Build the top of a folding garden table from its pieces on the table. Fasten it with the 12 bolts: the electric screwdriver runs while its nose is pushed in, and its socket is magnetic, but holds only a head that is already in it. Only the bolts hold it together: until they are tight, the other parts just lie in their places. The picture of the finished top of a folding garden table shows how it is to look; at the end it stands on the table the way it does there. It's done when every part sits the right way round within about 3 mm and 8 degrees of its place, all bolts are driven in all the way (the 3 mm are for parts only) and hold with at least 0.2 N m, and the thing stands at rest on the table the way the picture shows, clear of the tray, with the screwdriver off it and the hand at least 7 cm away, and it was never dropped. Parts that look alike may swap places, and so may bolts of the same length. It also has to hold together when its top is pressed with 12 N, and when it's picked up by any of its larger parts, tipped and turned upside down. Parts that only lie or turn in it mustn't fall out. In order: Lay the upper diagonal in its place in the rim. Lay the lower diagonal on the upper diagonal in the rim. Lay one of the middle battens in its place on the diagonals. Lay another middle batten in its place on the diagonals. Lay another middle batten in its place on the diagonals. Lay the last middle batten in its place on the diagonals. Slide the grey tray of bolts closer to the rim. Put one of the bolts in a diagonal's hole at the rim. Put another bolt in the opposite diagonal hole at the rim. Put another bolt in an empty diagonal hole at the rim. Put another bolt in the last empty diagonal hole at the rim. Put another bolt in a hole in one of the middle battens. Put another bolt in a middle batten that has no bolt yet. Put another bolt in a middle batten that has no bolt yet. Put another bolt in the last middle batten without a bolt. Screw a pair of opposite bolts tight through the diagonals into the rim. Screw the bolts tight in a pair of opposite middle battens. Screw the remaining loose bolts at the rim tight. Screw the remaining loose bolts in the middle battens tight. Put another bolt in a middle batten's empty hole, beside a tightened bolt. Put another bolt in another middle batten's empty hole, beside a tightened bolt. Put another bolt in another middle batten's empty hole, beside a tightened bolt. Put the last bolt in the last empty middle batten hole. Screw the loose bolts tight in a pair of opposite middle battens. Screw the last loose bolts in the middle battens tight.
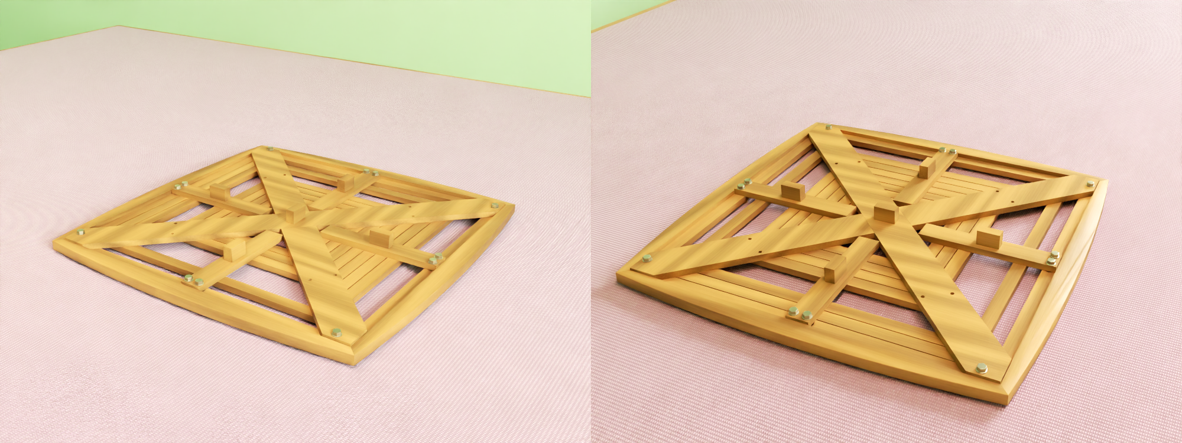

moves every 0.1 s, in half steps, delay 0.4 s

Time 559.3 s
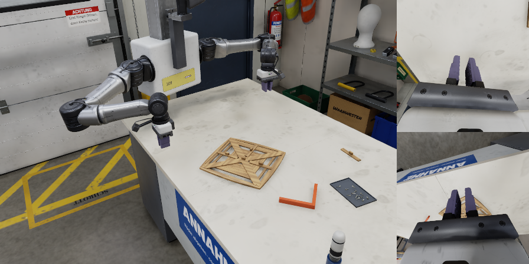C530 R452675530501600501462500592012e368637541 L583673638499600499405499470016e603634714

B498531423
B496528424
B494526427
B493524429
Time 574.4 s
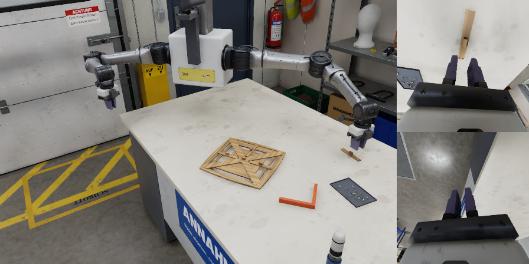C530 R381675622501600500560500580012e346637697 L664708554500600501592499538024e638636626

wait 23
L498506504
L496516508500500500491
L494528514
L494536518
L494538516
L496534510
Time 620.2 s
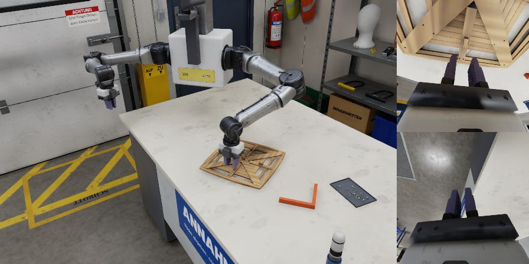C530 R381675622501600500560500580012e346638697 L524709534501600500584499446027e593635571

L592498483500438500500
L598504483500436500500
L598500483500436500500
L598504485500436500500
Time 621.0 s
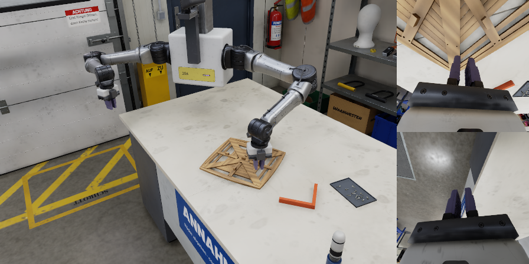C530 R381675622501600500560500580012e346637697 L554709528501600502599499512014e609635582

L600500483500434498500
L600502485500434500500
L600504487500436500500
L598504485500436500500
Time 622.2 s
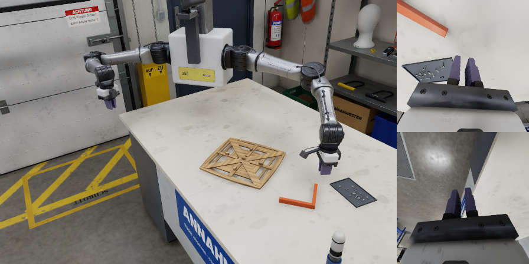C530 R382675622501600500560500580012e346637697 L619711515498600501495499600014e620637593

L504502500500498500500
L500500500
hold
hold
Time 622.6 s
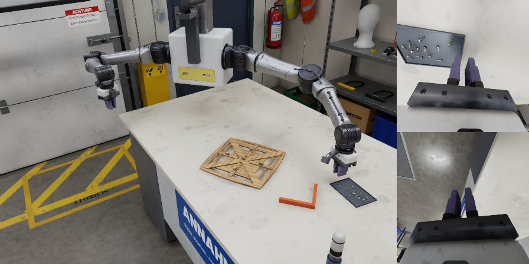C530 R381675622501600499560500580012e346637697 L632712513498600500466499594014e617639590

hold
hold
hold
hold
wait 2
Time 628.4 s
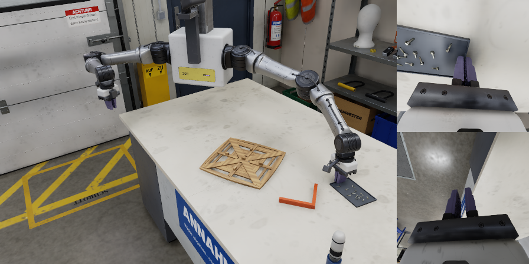C530 R382675622501600499560500580012e346637697 L633722513499600500462499592003e613644587

L476508512502464500500
L474508510502462502500
L472506508502458500500
L470506506500454500500e502490500
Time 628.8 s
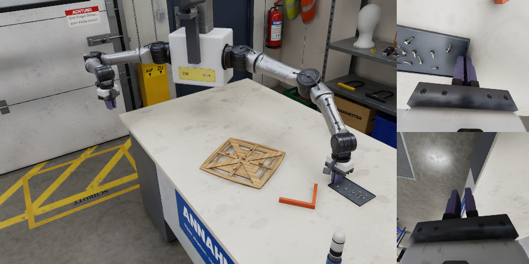C530 R382675622501600499560500580012e346637697 L630722514499600500446500584003e615643589

L470502506500452502500
L472502506502456502500
L476502504502456502500
L478502502502458502500
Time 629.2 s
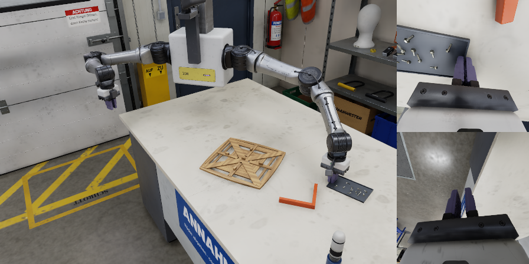C530 R382675622501600499560500580012e346637697 L626722515499600500425500567003e617642590

L482502500500456500500
L486502500500454500500
L488502500500454502500
L490502498500454500500
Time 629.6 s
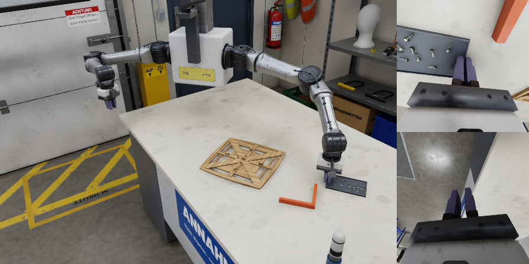C530 R382675622501600500560500580012e346637697 L621722515499600500407499538003e617640590

L494502498500454500500
L496502500500454502500
L498502500500454500500e494496494
Re500502500 L498502500500454500500
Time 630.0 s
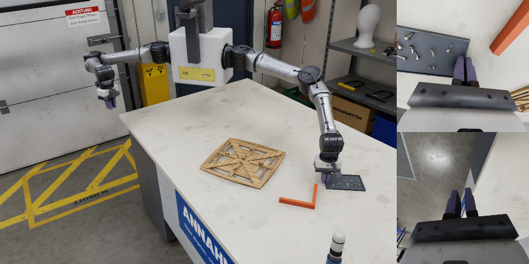C530 R381675622501600499560500580012e346637697 L619722515499600499401499512003e616640590

L500502500500454500500e496498494
Re500508500 L504502502500452500500
L504502502500450500500
L506502504502452500500
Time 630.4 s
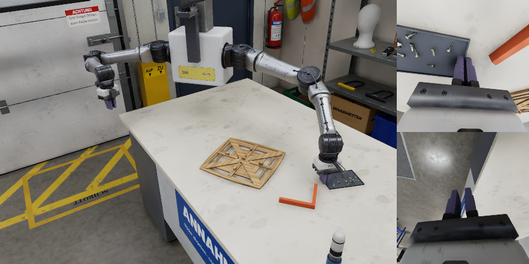C530 R382675622501600499560500580012e346636697 L619722514499600499402499482003e615640589

L508502504500452502500e496496494
Re500500500 L510502504500454502500
L512502506500454500500
L514502510502454500500
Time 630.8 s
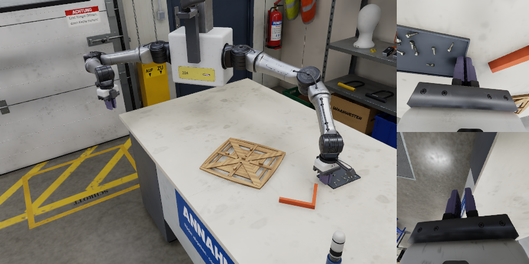C530 R382675622501600500560500580012e346637697 L620722514500600499411499454003e615640589

L516502512500454500500
L518502512500454500500e504494502
L518502514500452500500
L518502514500454500500
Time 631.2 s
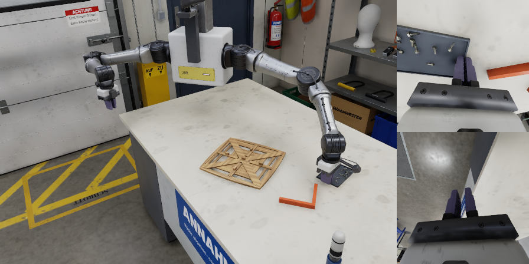C530 R382675622501600500560500580012e346637697 L622722515500600499430499429003e615640588

L518502518502456500500
L518502522502456500500
L514502526502466500500
L510502530502476498500
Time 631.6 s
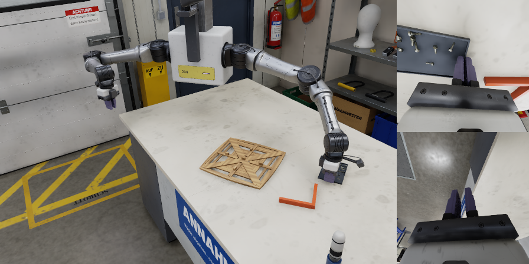C530 R381675622501600499560500580012e346636697 L625722516500600498454498411003e616639589

L502502534502484498500
L497500540
L493500542502496500500
L493500540
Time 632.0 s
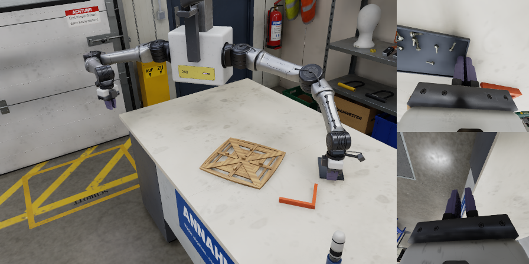C530 R382675622501600499560500580012e346636697 L628722520500600498478498402003e618639592

L493500540
L491502540
L491502540e520500532
L491502542
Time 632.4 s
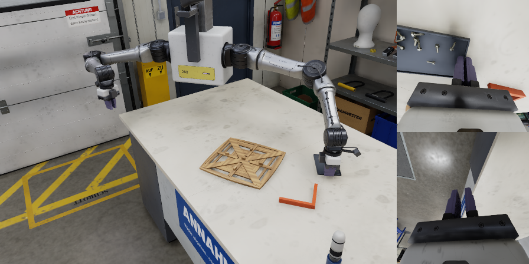C530 R381675622501600499560500580012e346636697 L627722527501600498483498401003e623637598

L491502544
L491502542
L491502540e516500532
L491502542
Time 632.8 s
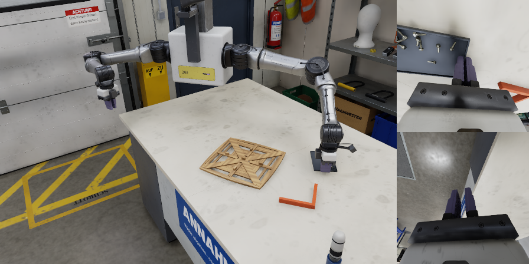C530 R382675622501600499560500580012e346637697 L625722534501600498484498401003e628635604

L491502544
L491502544e514498530
Re500494500 L491502542
L491502544e512500530
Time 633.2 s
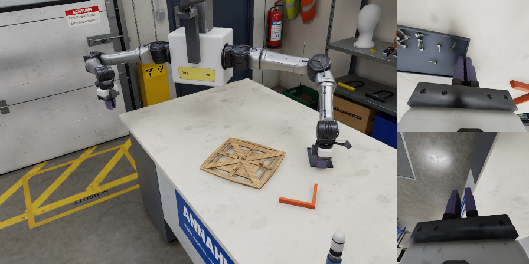C530 R382675622501600499560500580012e346638697 L623722541501600498483498401003e632634611

Re500494500 L491502542
L491502540e510506530
Re500492500 L493502536
L494502530e506506522
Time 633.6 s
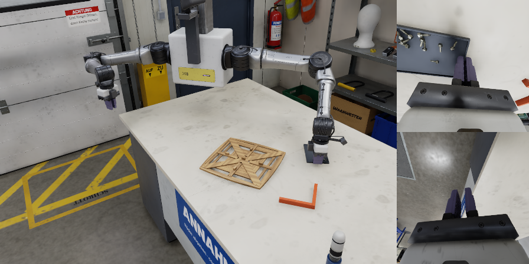C530 R382675622501600499560500580012e346638696 L622722549501600498483498401003e635633617

Re500494502 L494502526
L494502524e504506514
Re500494500 L494502520
L496502514e502508510
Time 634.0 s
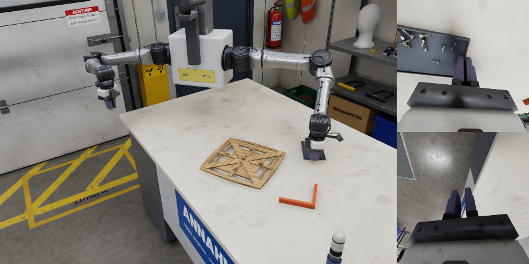C530 R381675622501600499560500580012e346638696 L620722556501600498483498401003e637633624

Re500492502
Le500506502
Re500494500 L498502504
Le500510504
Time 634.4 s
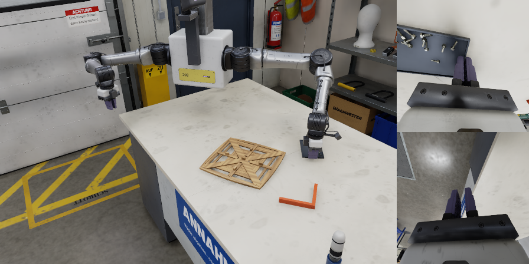C530 R382675622501600499560500580012e346638696 L620721559501600498483499401003e638633625

hold
hold
hold
hold
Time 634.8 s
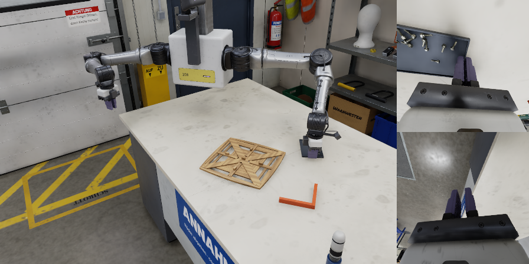C530 R382675622501600499560500580012e346638696 L620722559501600499483499401003e638633626

hold
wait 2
L498508502500500502515
L498508502500500502507
hold
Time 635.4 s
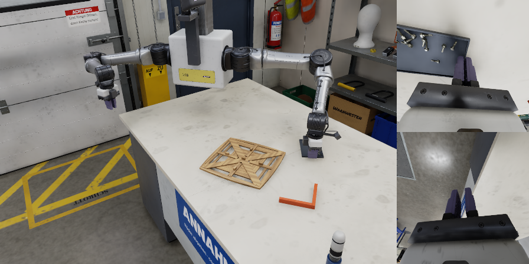C530 R382675622501600499560500580012e346638696 L620722559501600499483499401003e638633626

hold
hold
hold
L498506504
hold
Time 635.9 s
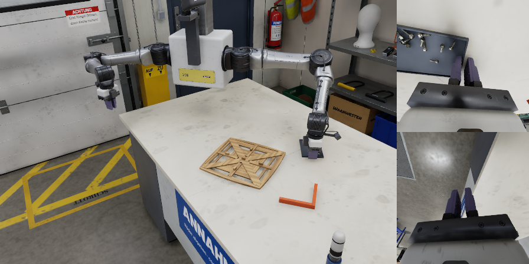C530 R382675622501600499560500580012e346638696 L619722559501600499483499401010e638633626

L500502504
L500496504
L500486504
L500470500
L500458498
L500452498
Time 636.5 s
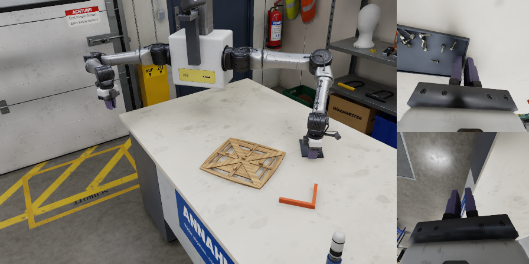C530 R381675622501600499560500580012e346638696 L619722559501600499483499401010e638633626

L500452500
L500462502
L500476500
L500488500
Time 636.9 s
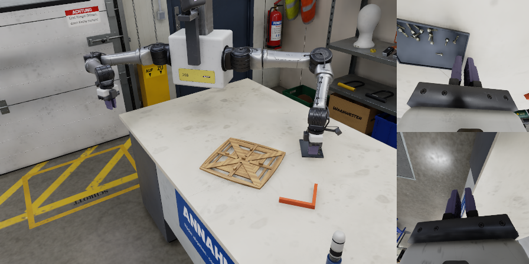C530 R382675622501600499560500580012e346638696 L619713560501600499483499401010e639632630

L500496500
hold
hold
hold
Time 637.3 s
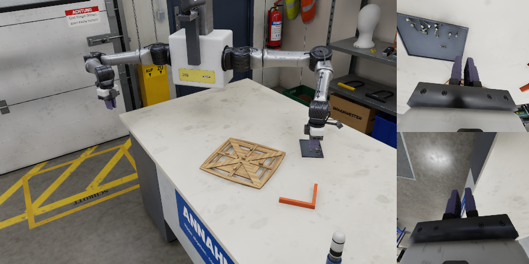C530 R382675622501600500560500580012e346638696 L619707560501600499483499401010e640631632

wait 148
L496500500
L486498498500506500500
L472496494500514500512
L450492493500526500500
L430490489500536500500
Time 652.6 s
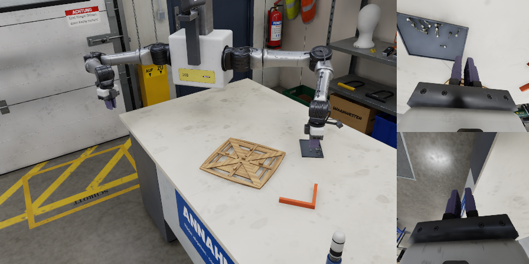C530 R381675622501600500560500580012e346638696 L619707560501600499483499401010e640631633

L414490487500544500500
L404488485500548500500
L402488487500550500500
L404490487500550500500
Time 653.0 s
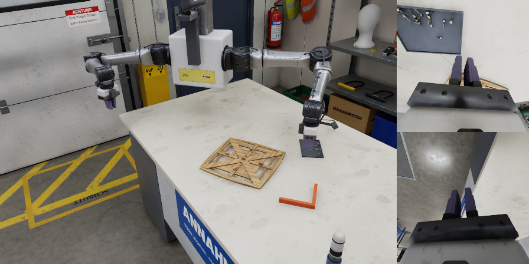C530 R382675622501600500560500580012e346638696 L611706559500600499469499405013e639632630

L406490487500550500500
L404488487500550500500
L402486487500550500500
L400486485500550500500
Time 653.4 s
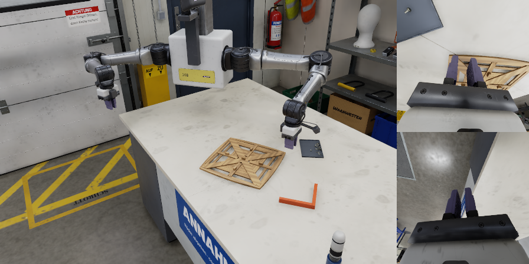C530 R381675622501600500560500580012e346638696 L590703556500600498437499423022e636633620

L400486485500550500500e453504427
L400488487500552500500
L402488485500552500500
L402488485500550500500e439502431
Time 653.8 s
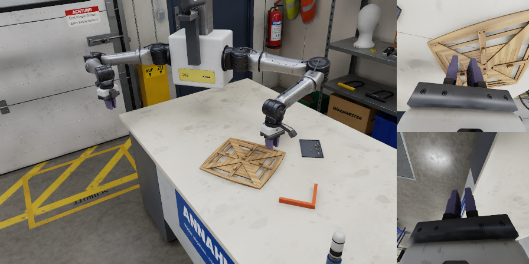C530 R381675622501600500560500580012e346638696 L569700553500600498412499452022e630636607

L402486487500548502500
L404486487500548502500
L404488487500550500500
L404488487500550500500e423496443
